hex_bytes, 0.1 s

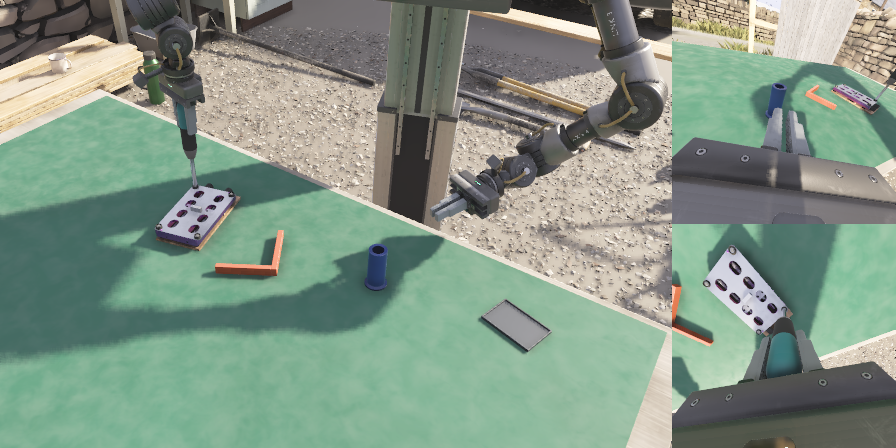R -328 720 1243, -1 100 1, -68 -1 73, 33. L 230 804 1037, -85 18 -50, -50 0 86, 7. Base. Camera 926, 1 63 78, 100 -2 0

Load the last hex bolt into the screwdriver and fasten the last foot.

802806801800800800FFF800800800800800800EBA800800800
